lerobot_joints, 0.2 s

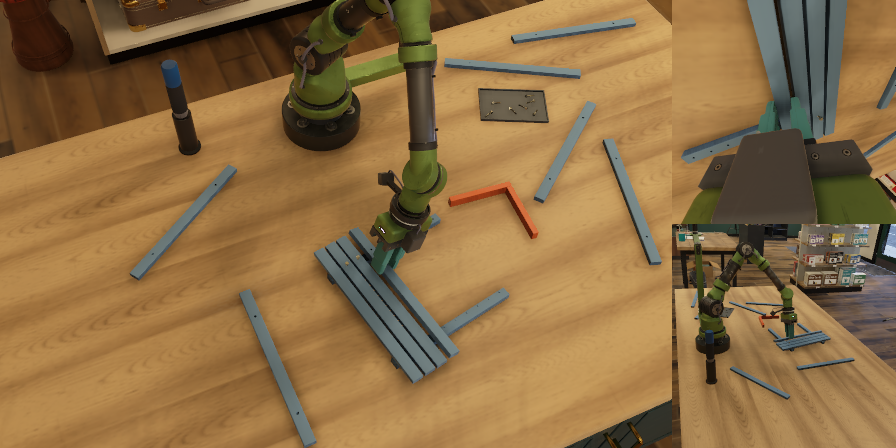R joints -28 33 -29 112 -14 43 -16, 403 -35 37, 5 -30 -95, 18 -94 30, 21. Camera 1026 -385 1171, -53 22 -82, 38 92 -1
{"j1.pos": -28.5, "j2.pos": 33.3, "j3.pos": -29.4, "j4.pos": 111.7, "j5.pos": -14.4, "j6.pos": 42.5, "j7.pos": -15.5, "grip.pos": 22}

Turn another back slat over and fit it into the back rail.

{"j1.pos": -28.3, "j2.pos": 33.6, "j3.pos": -29.3, "j4.pos": 111.8, "j5.pos": -14.2, "j6.pos": 42.1, "j7.pos": -15.5, "grip.pos": 38}
